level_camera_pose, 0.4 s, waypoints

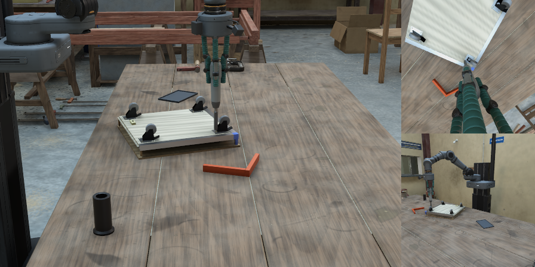R 43 438 1747, 1 100 2, 3 -3 100, 33. Base. Camera 649, 0 33 94, 100 1 0
R511609687501600502503497600033 B500500500

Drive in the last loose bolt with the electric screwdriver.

R511610687502600503503497600019
